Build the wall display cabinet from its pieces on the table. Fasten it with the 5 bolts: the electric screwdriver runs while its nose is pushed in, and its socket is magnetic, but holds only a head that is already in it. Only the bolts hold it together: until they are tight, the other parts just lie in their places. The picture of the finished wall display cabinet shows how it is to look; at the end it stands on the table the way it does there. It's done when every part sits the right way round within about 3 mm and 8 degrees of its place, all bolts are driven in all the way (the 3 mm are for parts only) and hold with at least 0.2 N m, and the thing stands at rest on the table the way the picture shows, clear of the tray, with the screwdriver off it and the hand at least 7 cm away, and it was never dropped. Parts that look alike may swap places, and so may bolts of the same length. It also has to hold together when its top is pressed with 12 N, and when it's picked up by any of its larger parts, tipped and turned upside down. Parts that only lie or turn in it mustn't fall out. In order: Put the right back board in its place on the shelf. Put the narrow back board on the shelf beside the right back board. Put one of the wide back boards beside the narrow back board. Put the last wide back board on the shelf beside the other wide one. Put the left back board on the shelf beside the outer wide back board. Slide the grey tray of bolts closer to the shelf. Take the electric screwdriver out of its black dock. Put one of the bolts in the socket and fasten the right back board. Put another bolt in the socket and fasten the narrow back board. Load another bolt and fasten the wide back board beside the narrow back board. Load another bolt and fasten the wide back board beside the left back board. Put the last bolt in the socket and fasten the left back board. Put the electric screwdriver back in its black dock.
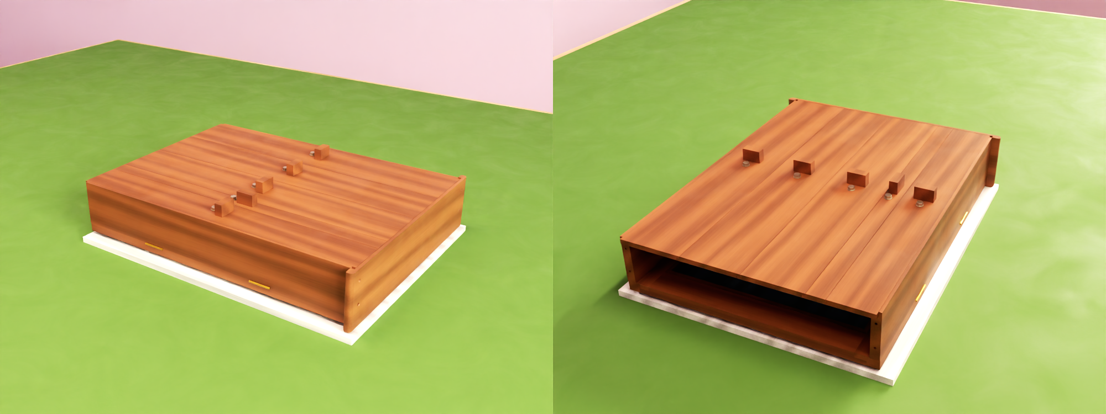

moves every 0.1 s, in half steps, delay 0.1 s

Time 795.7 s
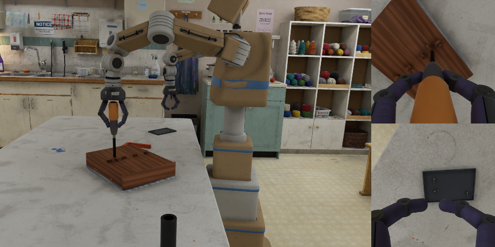C513 R476590741504600494421500439014t500484630i500515631e520501762 L431574560500600501400500494023t500519646i500480645e480484538

L504492501
L504496501
L504498499
L504502499
L504504499
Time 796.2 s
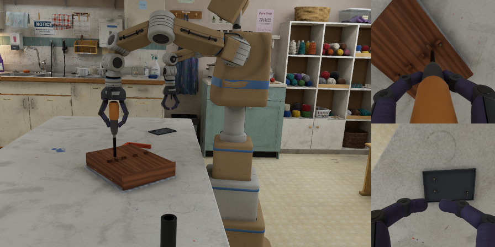C513 R476590741504600494421500439014t500484630i500515631e520501762 L431573560500600501400500494023t500519646i500480645e481484538

L502502500
L502496500
hold
hold
hold
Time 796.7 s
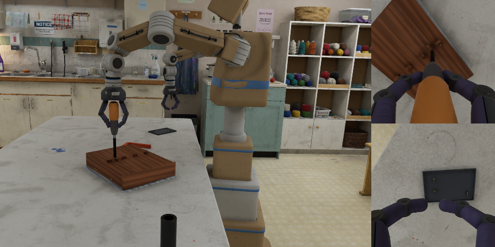C513 R476590741504600494421500439014t500484630i500515631e520501762 L431574560500600501400500494023t500519646i500480645e480484538

hold
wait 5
L504496497
L504494497
hold
L502492500
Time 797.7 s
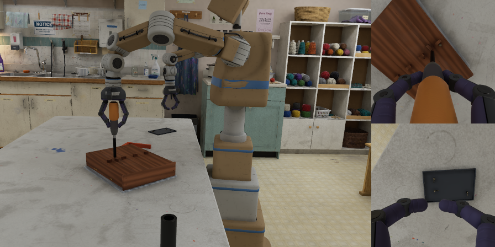C513 R476590741504600494421500439014t500484630i500515631e520501762 L431574560500600501400500494023t500519646i500480645e480484538

L502492500
L504492497
L504494497
L504498499
L502500500
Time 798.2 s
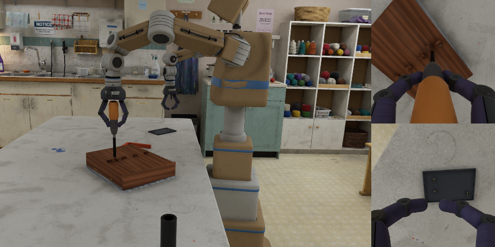C513 R476590741504600494421500439014t500484630i500515631e520501762 L431573560500600501400500494023t500519646i500480645e481484538

L502500500
L502500500
L502502500
L502502500
L504502499
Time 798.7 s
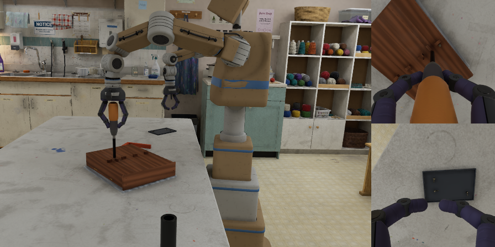C513 R476590741504600494421500439014t500484630i500515631e520501762 L431574560500600501400500494023t500519646i500480645e480485538

L504500501
L504500501
L504500499
hold
hold
hold
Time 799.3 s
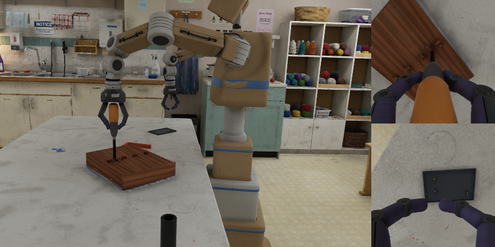C513 R477590741504600494421500439014t500484630i500515631e520501762 L431575560500600501400500494023t500519645i500480645e480485538

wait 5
L502500500
L502502500
hold
L504502497
L504504497
hold
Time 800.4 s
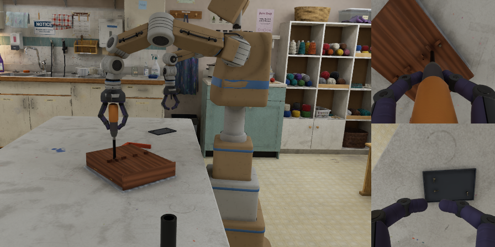C513 R477590741504600494421500439014t500484630i500515631e520501762 L431576560500600501400500494023t500519645i500480645e480485538

L504502499
L504502499
hold
L504504497
hold
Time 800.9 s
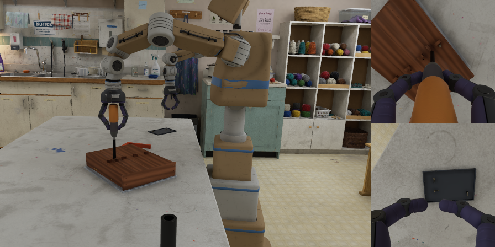C513 R477590741504600494421500439014t500484630i500515631e520501762 L431576560500600501400500494023t500519645i500480645e480486538

hold
hold
hold
Le494526501
hold
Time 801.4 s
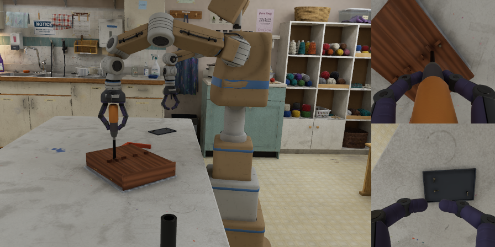C513 R477590741504600494421500439014t500484630i500515631e520501762 L431576560500600501400500494023t500519645i500480645e480486538

L504504497
hold
L504504499
L504508499
L504510499
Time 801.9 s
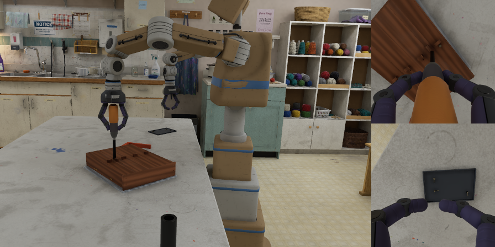C513 R477590741504600494421500439014t500484630i500515631e520501762 L431577560500600501400500493023t500519645i500480645e480489537

L504510497
L504512497
hold
L504514499
L504514497
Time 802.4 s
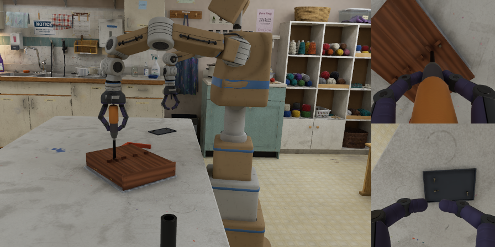C513 R477590742504600494421500439014t500484630i500515631e520501762 L431577560499600500400499493023t500519645i500480645e479489538

L504514497t500472486i500539479
L504516497
hold
hold
hold
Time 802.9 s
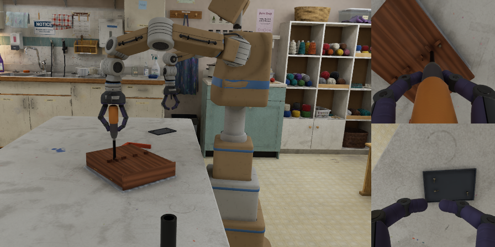C513 R477590742504600494421500439014t500484630i500515631e520501762 L431577560499600500400499493023t500519645i500480645e479489538

hold
hold
L506516497
hold
hold
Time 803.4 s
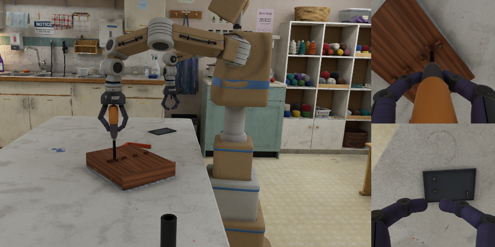C513 R477590742504600494421500439014t500484630i500515631e520501762 L431578560499600500400499493023t500519645i500480645e479489538

hold
hold
L504516497
hold
hold
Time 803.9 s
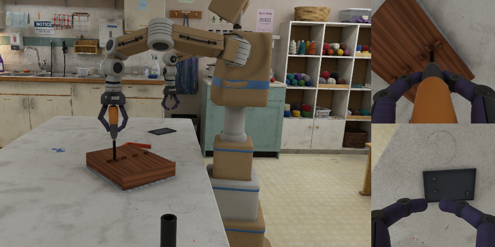C513 R477590742504600494421500439014t500484630i500515631e520501762 L431578560499600500400499493023t500519645i500479645e479490538

hold
hold
L506516497
hold
hold
hold
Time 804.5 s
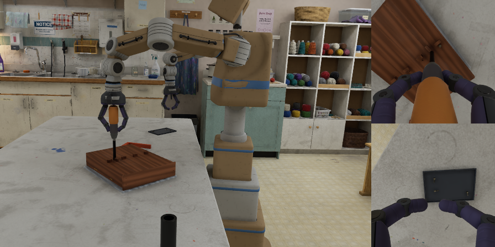C513 R477590742504600494421500439014t500484630i500515631e520501762 L431578560499600500400499494023t500519645i500479645e479490538

hold
hold
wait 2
Le495556495
hold
hold
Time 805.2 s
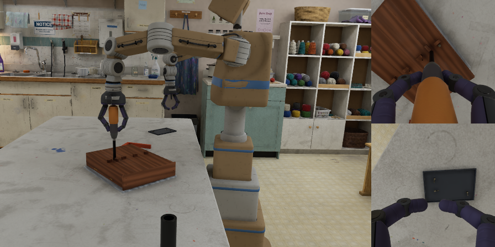C513 R477590742504600494421500439014t500484630i500515631e520501762 L431578560499600500400499493023t500519645i500479645e479493537

hold
hold
hold
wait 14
R501518496 L504510497
R499554494 L504502497
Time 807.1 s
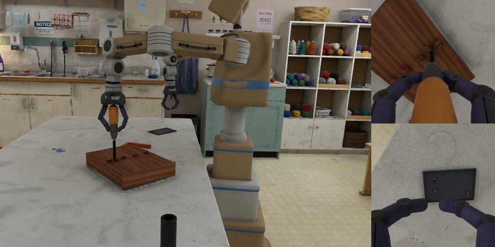C513 R477590741504600494421500439014t500484630i500515631e520501762 L431578560499600500400499494023t500519645i500479645e479495537

R499578494 L502490498e499486506
R501578496 L502474500
R504570497 L502456500e502462510
R506562499 L502432502e506444513
R504546499 L505420503e509436519
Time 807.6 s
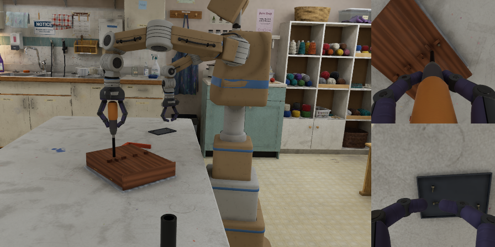C513 R476610741505600494421501439014t500484630i500515631e516511759 L430572560500600501400500494023t500519645i500479645e479490537

R504528499 L506416501e510438523
R502510498 L504434499
L502468500
R502498498
hold
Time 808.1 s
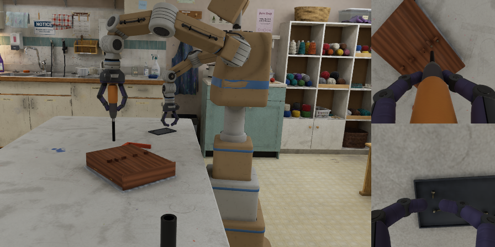C513 R476616740505600494421500439014t500484630i500515631e515515757 L430557561499600501400499494023t500519645i500479645e482478539

hold
hold
hold
hold
hold
hold
hold
hold
hold
hold
Li500540478
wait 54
R502504500
R502516500500502500500
R502524500500504500500
